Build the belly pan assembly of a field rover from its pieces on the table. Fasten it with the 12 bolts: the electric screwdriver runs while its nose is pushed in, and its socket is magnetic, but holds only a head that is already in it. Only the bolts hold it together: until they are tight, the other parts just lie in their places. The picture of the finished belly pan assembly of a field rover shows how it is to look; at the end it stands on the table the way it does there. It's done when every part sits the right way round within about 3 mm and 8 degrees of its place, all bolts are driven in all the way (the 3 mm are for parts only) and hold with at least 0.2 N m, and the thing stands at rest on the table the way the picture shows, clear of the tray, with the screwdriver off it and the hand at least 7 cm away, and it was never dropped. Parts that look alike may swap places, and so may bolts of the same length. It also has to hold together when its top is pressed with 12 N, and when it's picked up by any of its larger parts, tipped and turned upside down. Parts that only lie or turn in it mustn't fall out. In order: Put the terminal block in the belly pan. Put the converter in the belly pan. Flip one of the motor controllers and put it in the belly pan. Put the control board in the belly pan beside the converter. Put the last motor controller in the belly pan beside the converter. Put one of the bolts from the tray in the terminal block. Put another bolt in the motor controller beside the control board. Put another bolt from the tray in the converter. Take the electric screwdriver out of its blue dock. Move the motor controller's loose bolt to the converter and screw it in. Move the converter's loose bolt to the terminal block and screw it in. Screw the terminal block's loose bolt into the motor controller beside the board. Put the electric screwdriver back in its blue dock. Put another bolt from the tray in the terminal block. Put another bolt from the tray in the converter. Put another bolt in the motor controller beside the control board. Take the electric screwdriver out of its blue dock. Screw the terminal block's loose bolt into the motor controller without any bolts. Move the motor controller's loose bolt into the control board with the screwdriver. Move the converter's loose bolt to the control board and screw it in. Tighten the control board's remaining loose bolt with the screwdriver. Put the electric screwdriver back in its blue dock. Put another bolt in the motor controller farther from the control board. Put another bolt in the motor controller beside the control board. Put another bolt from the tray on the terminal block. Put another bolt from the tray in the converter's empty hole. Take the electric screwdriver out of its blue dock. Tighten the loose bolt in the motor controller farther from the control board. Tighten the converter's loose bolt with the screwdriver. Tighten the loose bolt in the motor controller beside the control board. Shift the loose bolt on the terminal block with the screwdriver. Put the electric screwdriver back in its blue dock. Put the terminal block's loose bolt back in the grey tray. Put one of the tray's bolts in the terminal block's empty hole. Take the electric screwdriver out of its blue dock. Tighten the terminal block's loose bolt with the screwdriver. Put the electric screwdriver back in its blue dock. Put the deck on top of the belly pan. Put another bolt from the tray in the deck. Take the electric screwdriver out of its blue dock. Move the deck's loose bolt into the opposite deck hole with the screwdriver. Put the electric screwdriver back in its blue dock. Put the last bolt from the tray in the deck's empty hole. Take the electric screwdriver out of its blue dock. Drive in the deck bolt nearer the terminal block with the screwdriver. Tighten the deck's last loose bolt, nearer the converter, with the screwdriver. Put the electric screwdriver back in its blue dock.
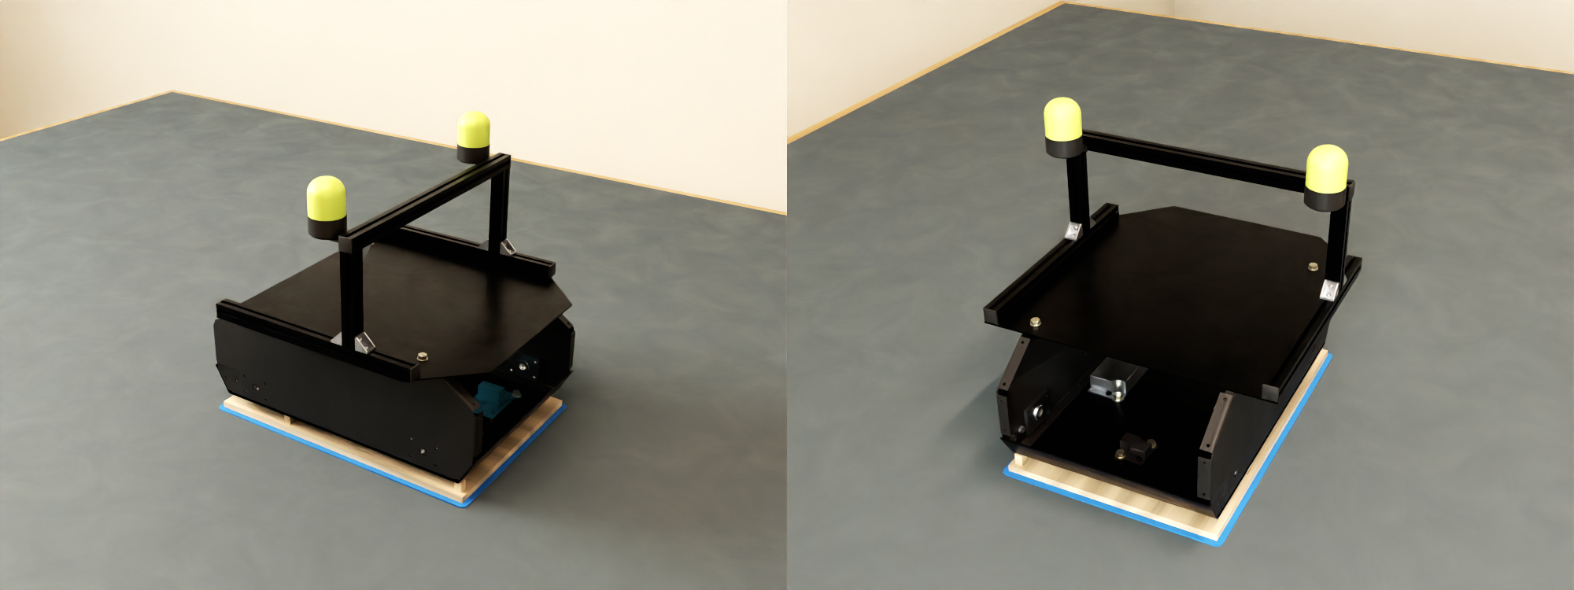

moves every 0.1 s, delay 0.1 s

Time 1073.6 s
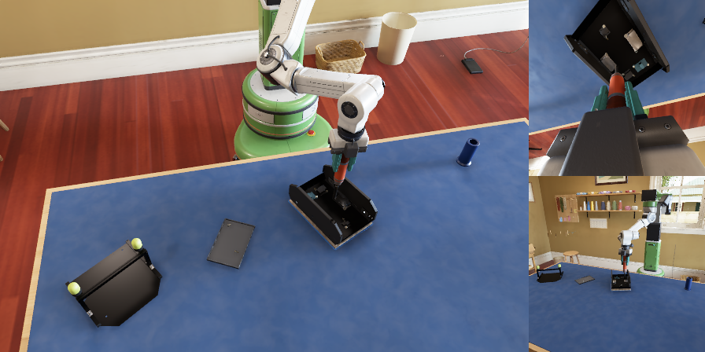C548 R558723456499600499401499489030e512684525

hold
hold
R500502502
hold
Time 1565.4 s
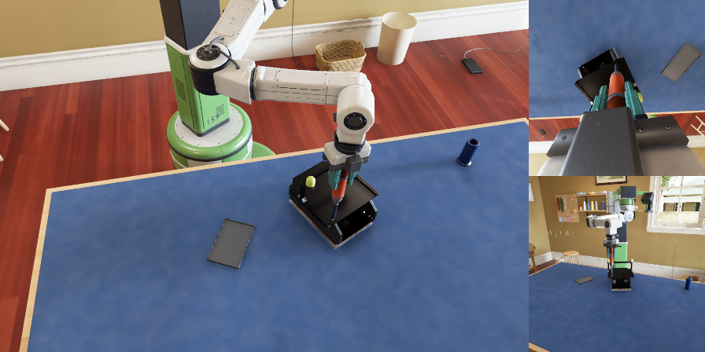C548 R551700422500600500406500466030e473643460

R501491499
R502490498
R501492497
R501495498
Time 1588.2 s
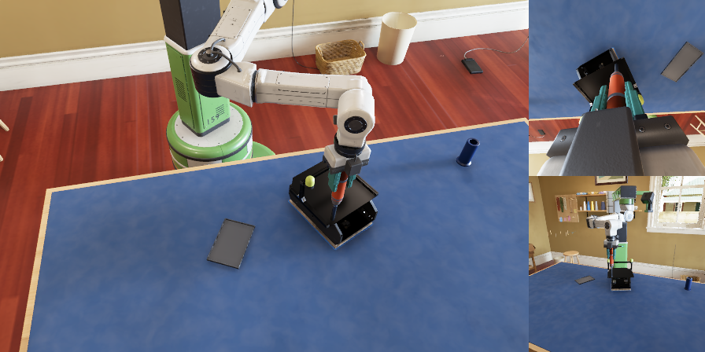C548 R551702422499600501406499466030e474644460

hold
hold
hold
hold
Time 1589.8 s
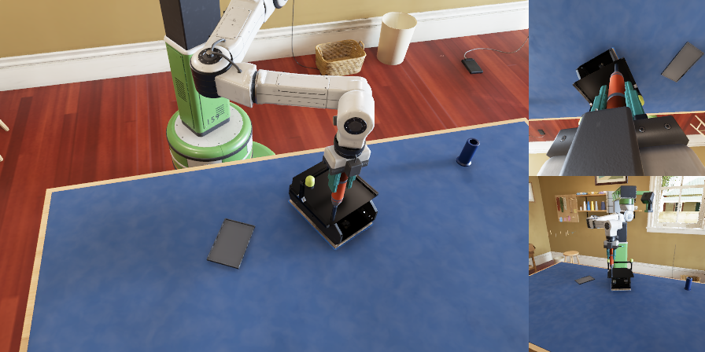C548 R551703422499600501406499466030e474645460

R500503500
hold
hold
hold
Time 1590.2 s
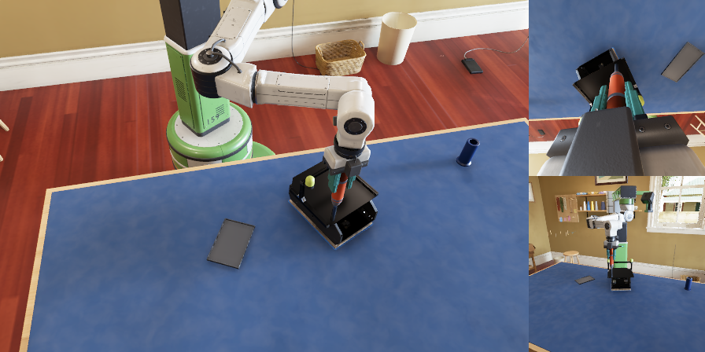C548 R551703422499600501406499466030e474645460

hold
R500503500
hold
hold
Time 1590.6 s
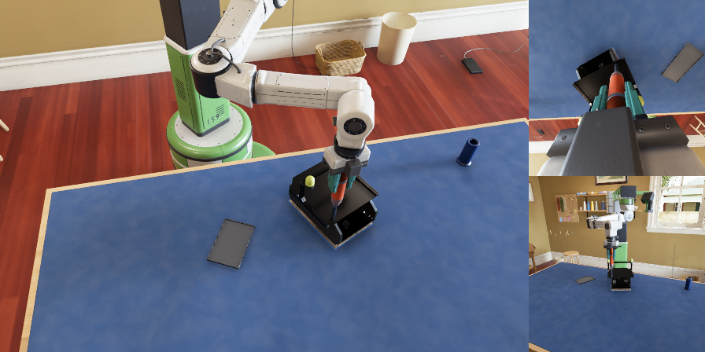C548 R551703422499600501406499466030e474645460

hold
hold
Re536616524
hold
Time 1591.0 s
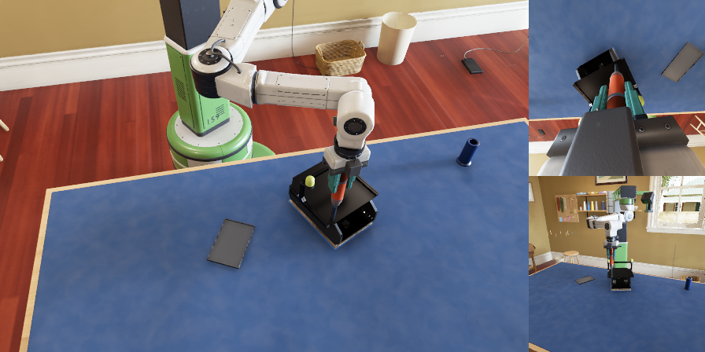C548 R551703422499600501406499465030e474645460

hold
hold
hold
hold
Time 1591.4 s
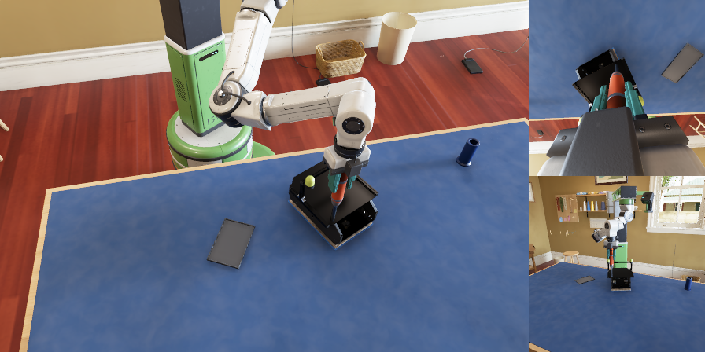C548 R551703422499600501406500465030e483674465

hold
hold
hold
hold
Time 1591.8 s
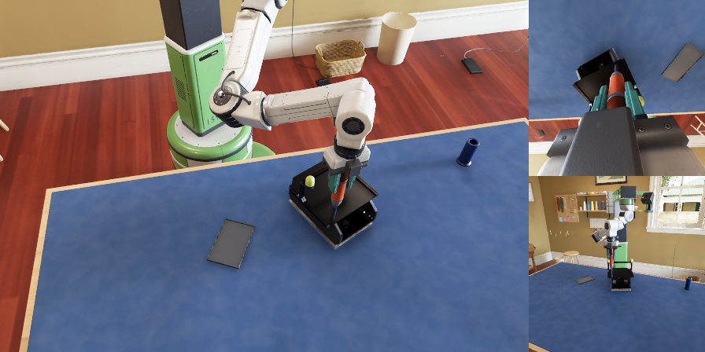C548 R551703422499600501406499466030e483674465

hold
hold
hold
hold
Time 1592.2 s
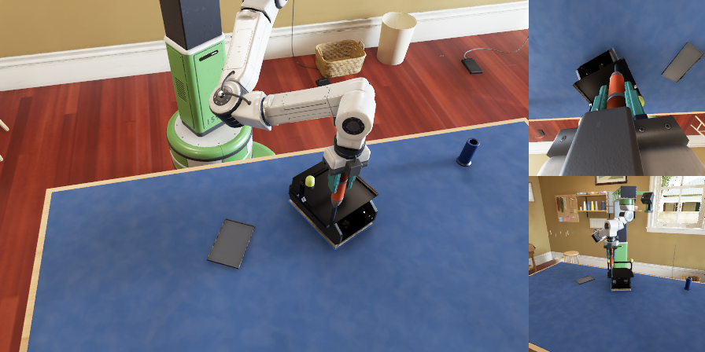C548 R551703422499600501406499466030e483674465

hold
hold
hold
hold
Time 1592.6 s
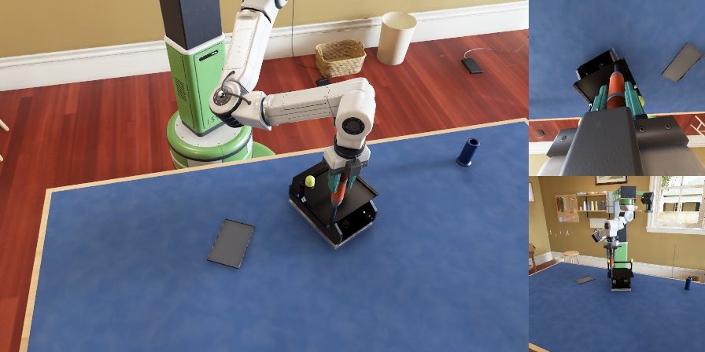C548 R551703422499600501406499466030e483674465

hold
hold
hold
hold
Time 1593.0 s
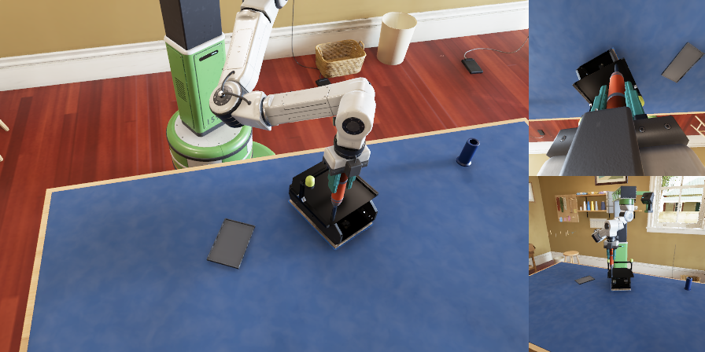C548 R551703422499600501406499466030e483674465

hold
hold
hold
hold
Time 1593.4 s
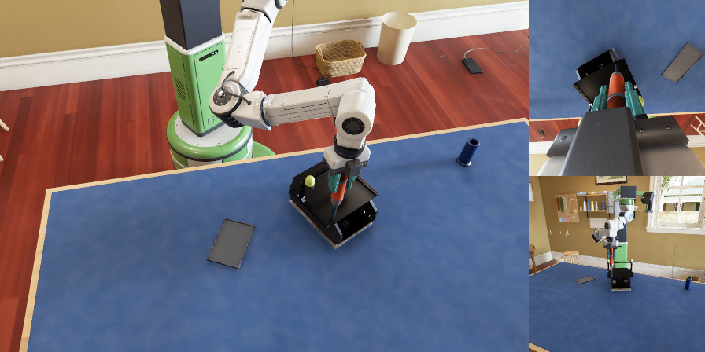C548 R551703422499600501406499466030e483674465

hold
hold
hold
hold
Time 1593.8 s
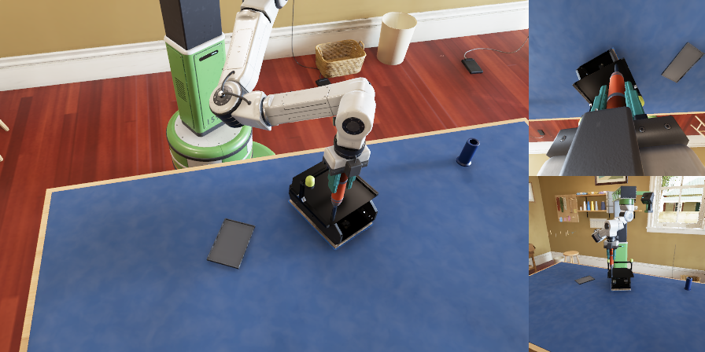C548 R551703422499600501406499466030e483674465

hold
hold
hold
hold
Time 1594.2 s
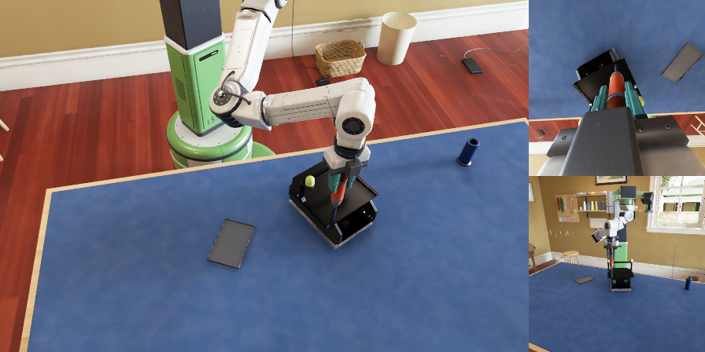C548 R551703422499600501406499466030e483674465

hold
hold
hold
hold
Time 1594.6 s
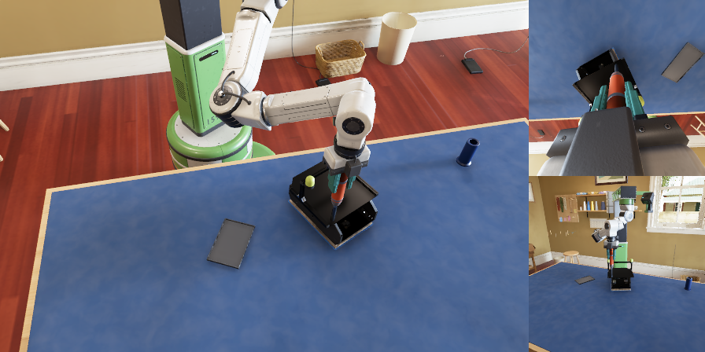C548 R551703422499600501406499466030e483674465

hold
hold
hold
hold
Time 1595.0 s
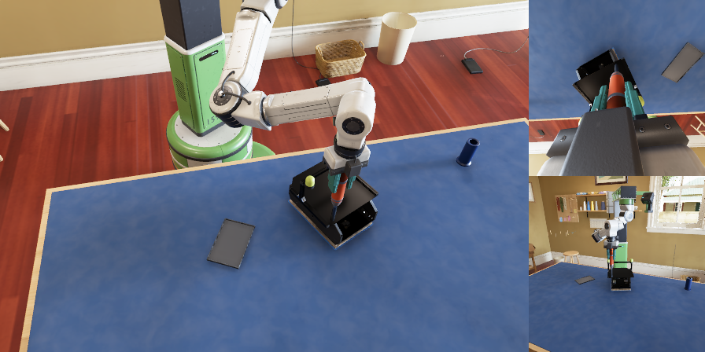C548 R551703422499600501406499466030e483674465

R500499501
R500494501e495492497
R499489501e492483494
R499483500e491476493
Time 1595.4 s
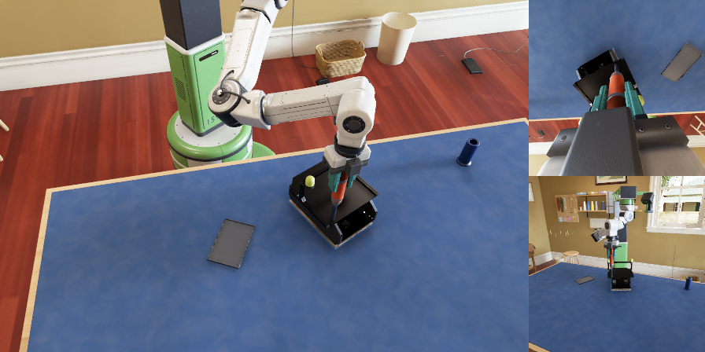C548 R551702422499600500406499466030e483673465

R499480500e491472492
R500480500e492472493
R499485500
hold
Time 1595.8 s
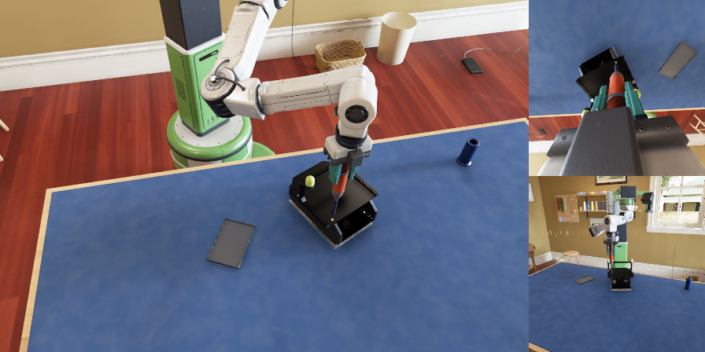C548 R550694422499600500406499466030e479660461

hold
hold
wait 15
R500498500e498496499
R500493500
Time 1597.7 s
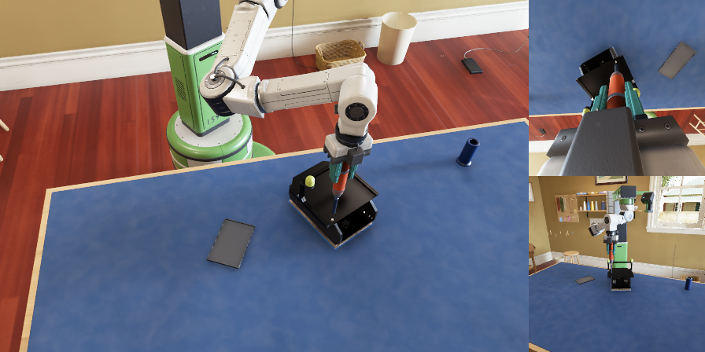C548 R550694422499600501406499466030e479660461

R500485500e499485500
R500480501e500480501
R500481501e500481501
R500489501
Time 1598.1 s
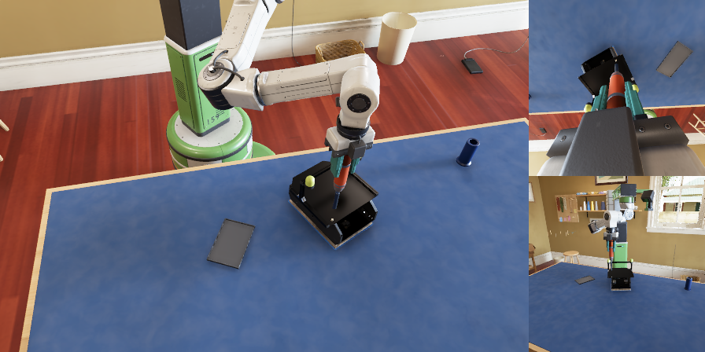C548 R550687422499600500406499466030e478653461

hold
hold
hold
hold
hold
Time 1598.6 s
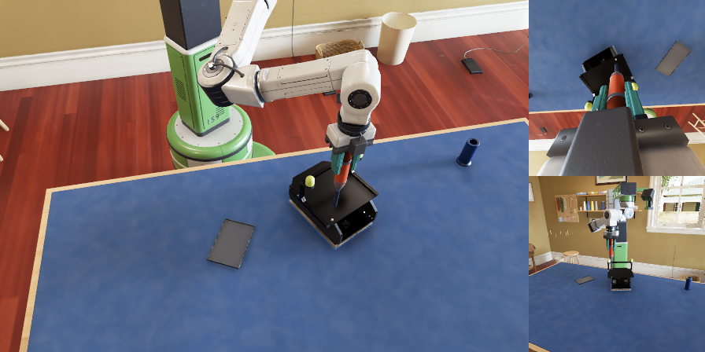C548 R550686422499600500406499466030e479652461

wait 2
R500493500e498491499
R500483500e495478497
R499472500e493465494
R499464500e493455494
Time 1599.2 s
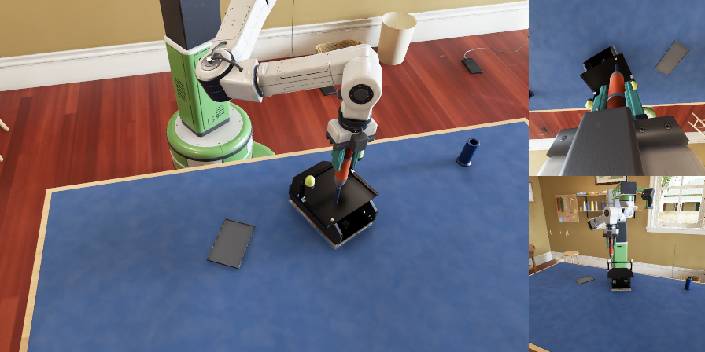C548 R550680422499600500406499466030e477644460

R499464500e494452496
R499470500e495458498
R499482500e496472500
R499490500
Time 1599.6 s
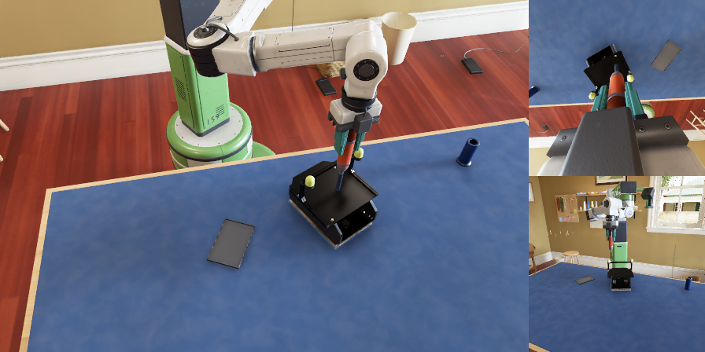C548 R550669422499600500406499466030e475630459

R500496500
hold
hold
hold
B496499500
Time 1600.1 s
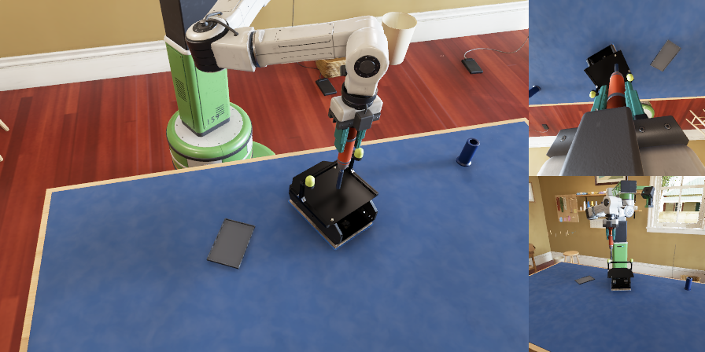C548 R550668422499600501406499466030e475627459

B485495499
B473490498
B464486497
B462486497
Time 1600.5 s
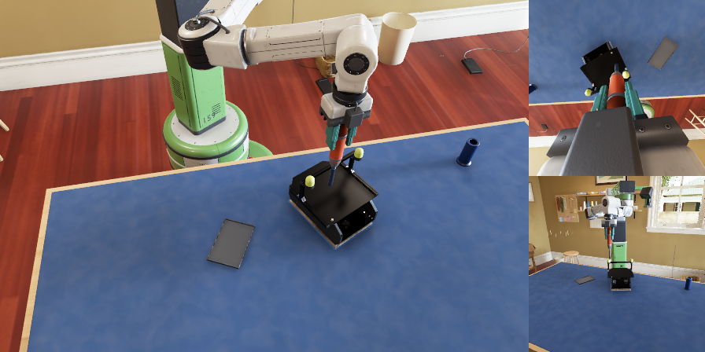C548 R543668425499600501406499466030e468627462

B466488497
B476491498
hold
hold
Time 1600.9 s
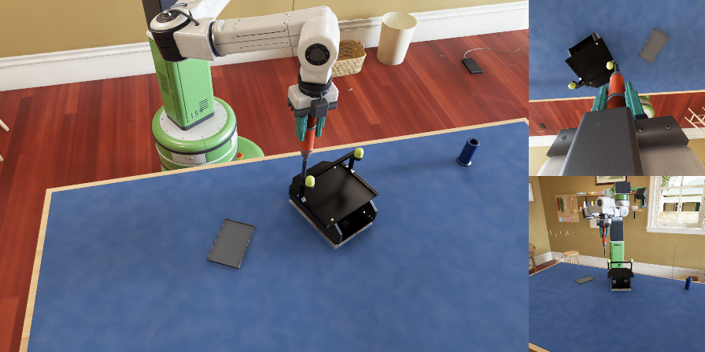C548 R528667431499600500406499467030e454627469

hold
hold
hold
hold
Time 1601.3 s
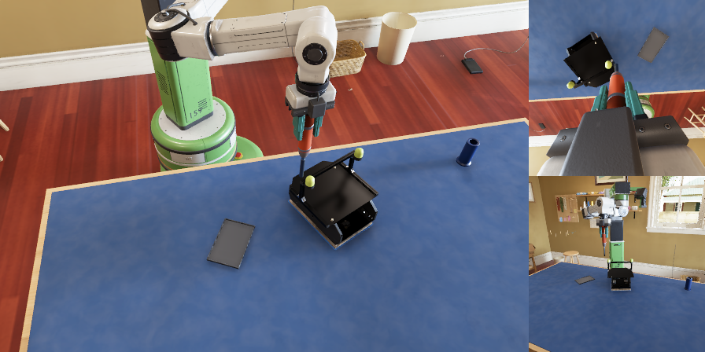C548 R528668431499600500406499467030e453627469

hold
hold
hold
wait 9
R504500505e500495500
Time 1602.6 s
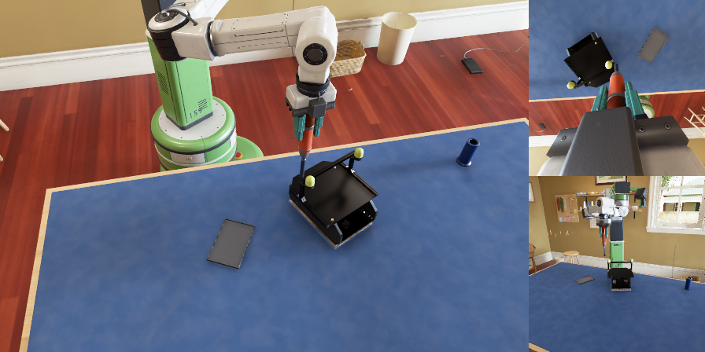C548 R528668431499600501406499467030e453627469

R511504514e500488500
R518508524
R522512532e507502497
R525513535
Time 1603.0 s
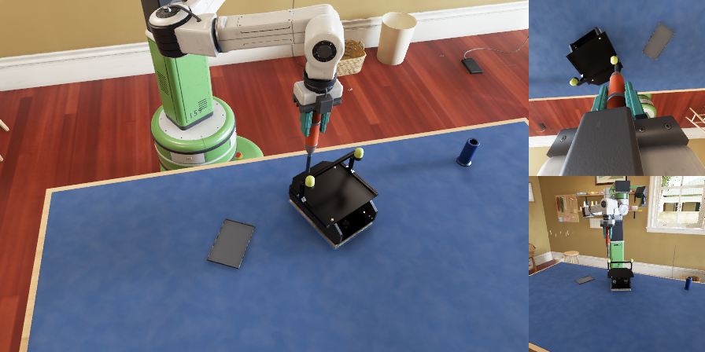C548 R533671438499600500406499467030e454624468

R527511535
R528510534e517505495
R528515535
R528515535
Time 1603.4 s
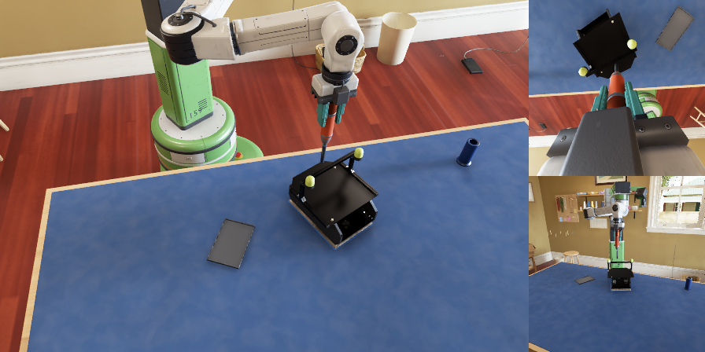C548 R545676453499600500406499467030e460627467

R528515536501500499500e523509495
R524518532
R516526522
R509529512
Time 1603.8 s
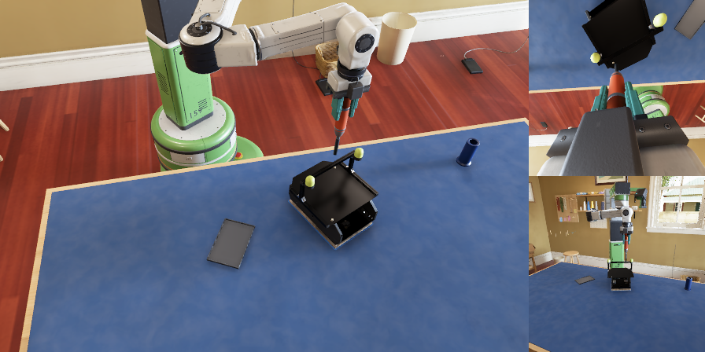C548 R556685467499600501406500467030e469632465

R504526506
R501517502
R500507500
hold
